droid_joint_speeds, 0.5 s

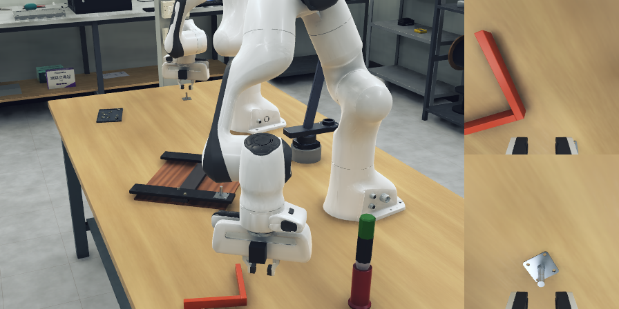R joints -74 16 -2 151 2 14 -132, 155 -774 55, 0 0 -100, -81 59 0, 26. L joints 12 25 -44 137 36 30 -187, 458 648 85, -1 -1 -100, -82 58 0, 26. Camera 908 1616 789, -34 -86 -39, -93 38 -1

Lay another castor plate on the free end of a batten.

[0.00, 0.00, 0.00, 0.00, 0.00, 0.00, 0.00, 0.68, -0.44, 0.40, 0.07, -0.58, 0.14, 0.27, 0.08, 0.68]
